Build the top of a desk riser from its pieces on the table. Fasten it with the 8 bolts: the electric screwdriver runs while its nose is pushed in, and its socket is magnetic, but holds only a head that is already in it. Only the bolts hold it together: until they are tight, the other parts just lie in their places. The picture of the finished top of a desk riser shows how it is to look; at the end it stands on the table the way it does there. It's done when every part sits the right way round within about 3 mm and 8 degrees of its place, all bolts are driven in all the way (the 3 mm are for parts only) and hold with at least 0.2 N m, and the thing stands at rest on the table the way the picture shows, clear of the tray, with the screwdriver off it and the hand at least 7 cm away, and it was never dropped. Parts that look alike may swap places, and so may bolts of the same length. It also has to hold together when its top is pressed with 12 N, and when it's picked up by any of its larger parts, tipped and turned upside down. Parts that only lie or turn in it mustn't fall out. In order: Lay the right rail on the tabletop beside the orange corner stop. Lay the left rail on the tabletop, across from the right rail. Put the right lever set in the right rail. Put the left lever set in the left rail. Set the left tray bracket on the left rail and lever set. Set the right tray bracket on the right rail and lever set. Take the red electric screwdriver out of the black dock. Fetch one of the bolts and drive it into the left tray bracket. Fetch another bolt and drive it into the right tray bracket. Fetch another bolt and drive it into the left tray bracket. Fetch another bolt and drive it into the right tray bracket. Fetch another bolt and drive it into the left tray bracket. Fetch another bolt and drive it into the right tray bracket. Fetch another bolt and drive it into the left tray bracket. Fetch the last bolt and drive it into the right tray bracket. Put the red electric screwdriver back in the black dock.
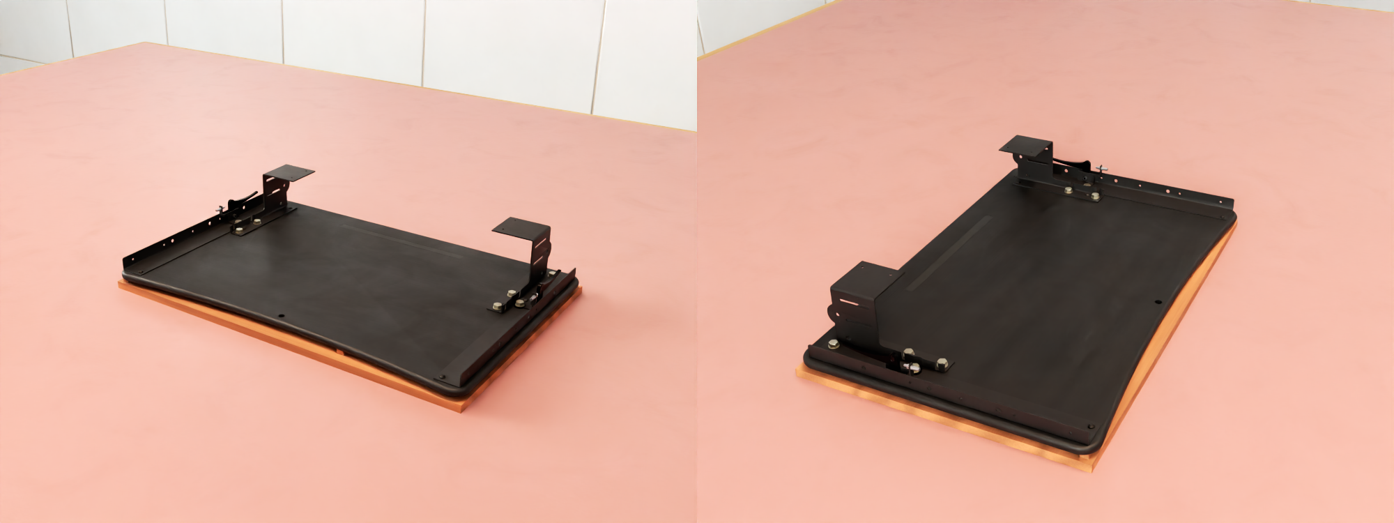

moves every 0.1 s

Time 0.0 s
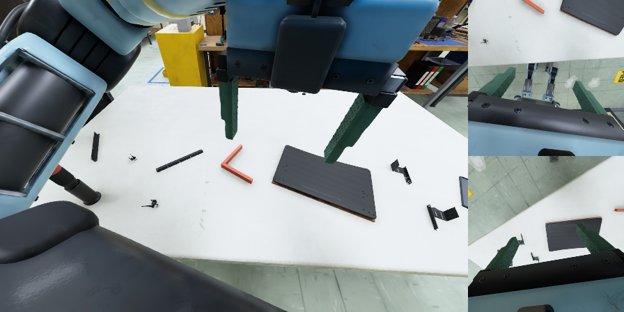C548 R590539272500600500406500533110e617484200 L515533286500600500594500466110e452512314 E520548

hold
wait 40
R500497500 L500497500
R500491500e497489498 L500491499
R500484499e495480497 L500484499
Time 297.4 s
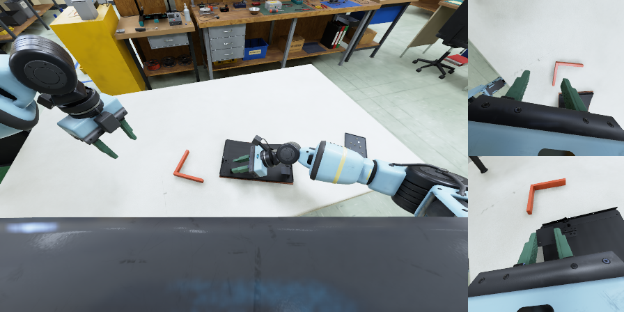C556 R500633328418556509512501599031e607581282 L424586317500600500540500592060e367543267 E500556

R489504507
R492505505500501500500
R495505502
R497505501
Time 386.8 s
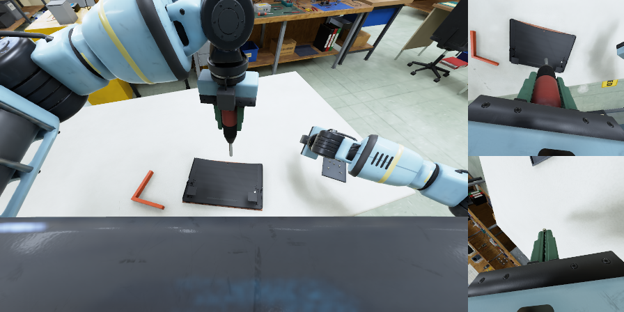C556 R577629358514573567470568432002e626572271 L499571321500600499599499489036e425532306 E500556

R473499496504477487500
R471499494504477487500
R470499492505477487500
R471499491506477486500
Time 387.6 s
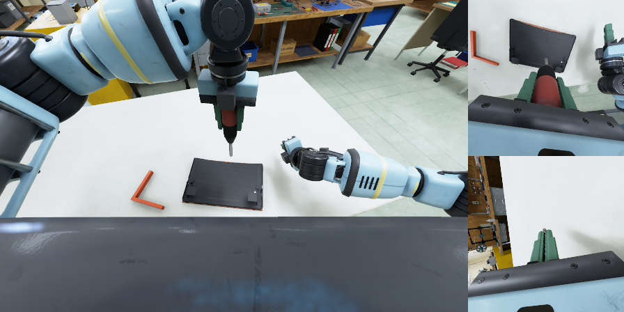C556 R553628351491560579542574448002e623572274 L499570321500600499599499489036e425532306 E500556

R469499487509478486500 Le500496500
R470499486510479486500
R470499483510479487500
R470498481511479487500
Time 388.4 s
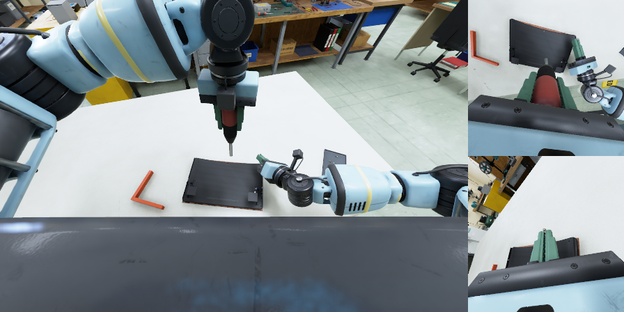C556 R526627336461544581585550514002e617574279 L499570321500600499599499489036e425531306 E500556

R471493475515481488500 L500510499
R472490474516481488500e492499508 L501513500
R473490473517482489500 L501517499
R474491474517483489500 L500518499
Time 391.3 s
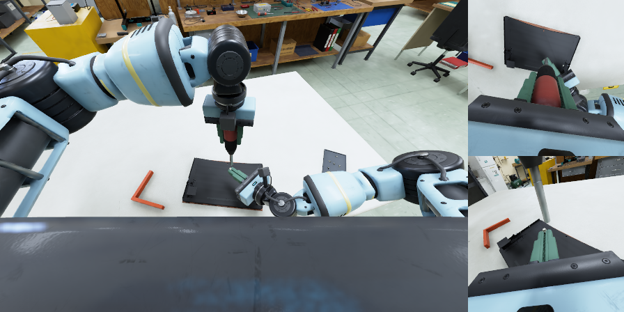C556 R498622318432527568571500570002e605575288 L499584320500600499599499489036e424539306 E500556

L498501497500486500500
L498502496500480500500
L499503496500476500500
L499503497500474500500
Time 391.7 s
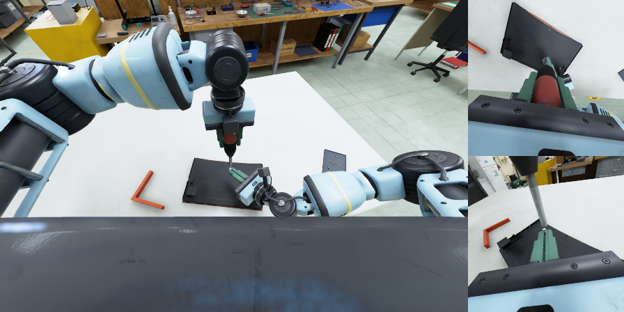C556 R498622318432527568571500570002e605575288 L498586319501600499598500519036e423540306 E500556

R500499500 L499503498500477500500e498499500
L499502499500483500500
L500501500
L501500500500505500500
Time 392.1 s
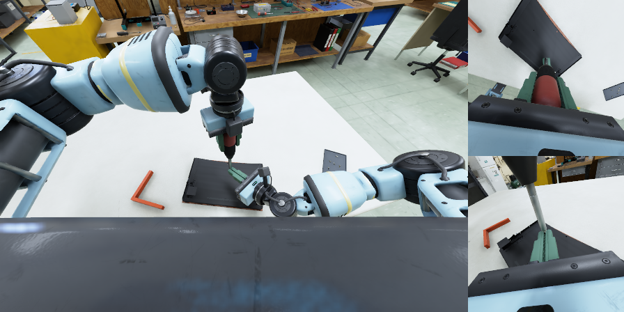C556 R498622318432527568571500570002e605575288 L498587318501600499590500543036e422540306 E500556

L500500500500517500500
L499500500500524500500
L499500500500526500500
L499500499500527500500
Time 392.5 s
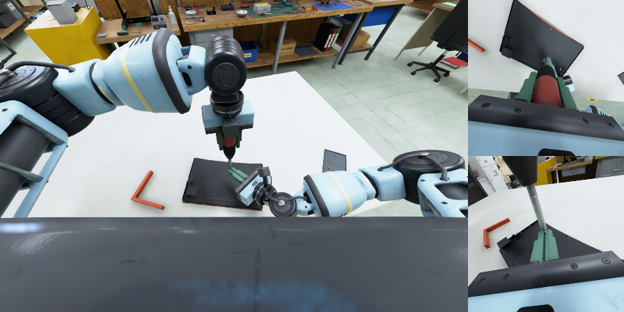C556 R498622318432527568571500570002e605575288 L498587318501600499598500518036e422541306 E500556

L500500498500527500500
L501500498500527500500e501497500
L502500499499527500500
R500499500 L502499500499527500500
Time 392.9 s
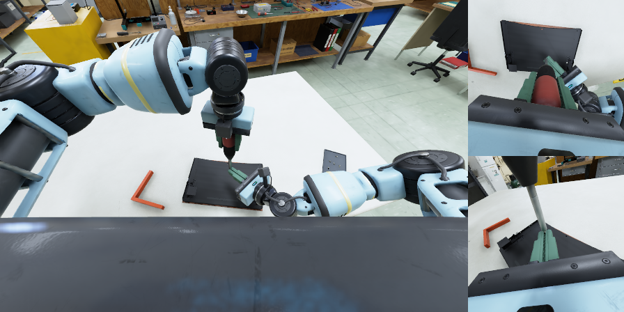C556 R498622318432527568571500570002e605575288 L498587318500600499596500471036e423540306 E500556

L502499500499527500500
L500499501500527499500
L499500501500517499500
L498500501500495499500
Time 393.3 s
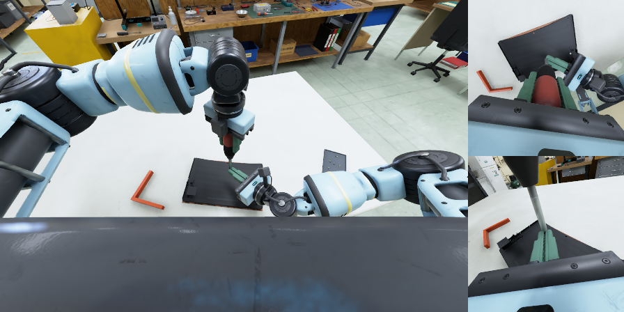C556 R498622318432527568571500570002e605575288 L498588318500600499580500440036e423541306 E500556

L499499500500478500500
L499499499500473500500e498497500
L500499498500473500500
L500499498500473500500
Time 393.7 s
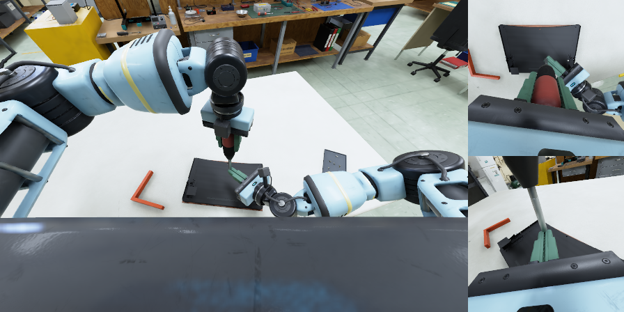C556 R498622318432527568571500571001e605575288 L498588318500600499596499472036e422541306 E500556

L501499499500472500500
L501499500499473500500
L500499501499473500500
L500499501500473500500
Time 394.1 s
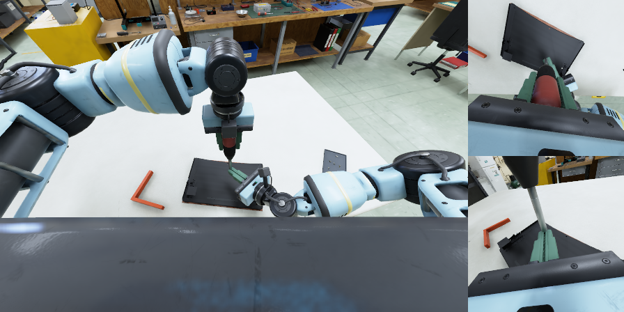C556 R498622318432527568571500571002e605574288 L498587318501600499599500514036e422541306 E500556

L500499500500473500500e499497500
L500499499500473500500
L500499499500478500500
L500499500500489500500
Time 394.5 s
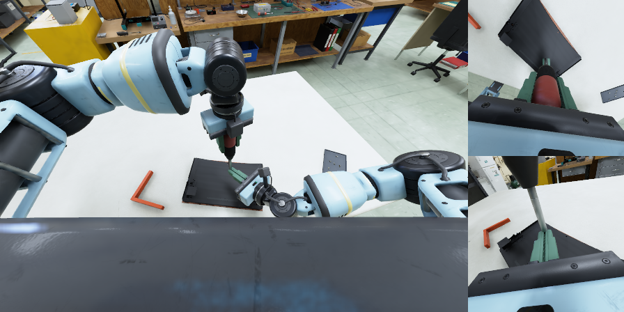C556 R498622318432527568571500571002e605575288 L498587318501600499586500550036e422541306 E500556

hold
hold
hold
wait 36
R500500500500500500514
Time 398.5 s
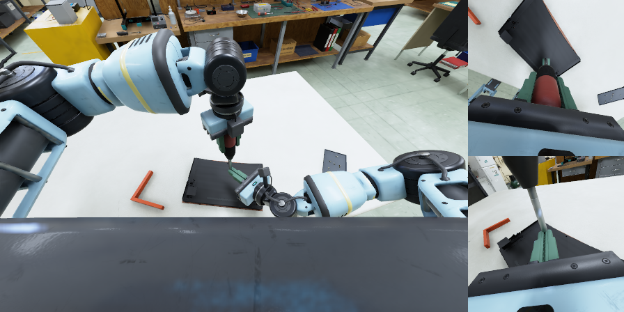C556 R498622318432527568571500570002e605575288 L498587318501600499585500552036e422541306 E500556

R500500500500500500506 L500498500
hold
R500500500500500500494
R501500499 L500498499
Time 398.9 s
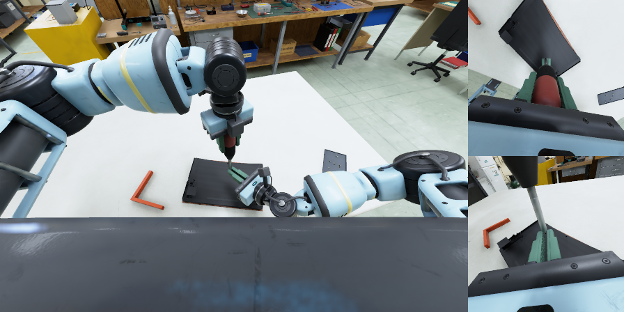C556 R498622318432527568571500570006e605574288 L498587318501600499585500552036e422540306 E500556

R502500498 L500497499
R504499497 L500495500
R507498496 L498494500
R513499498498503501500 L493495500500503500500
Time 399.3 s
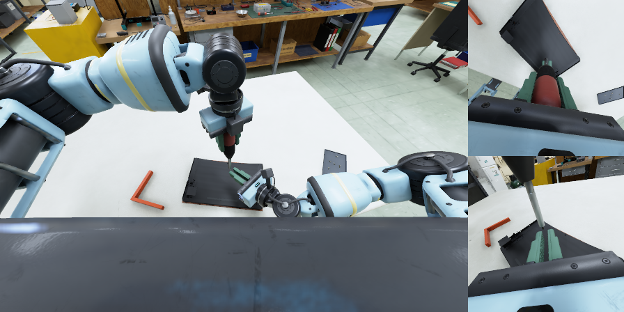C556 R500621316433527569571500570009e607574287 L497586318501600499586500552036e422540305 E500556

R521502503495507501500 L485499498500508500500
R527505511492511501500 L475505497500513500500
R533509521489516502500e512493493 L465511496500518500500
R536512527487519503500 L458516496499521500500
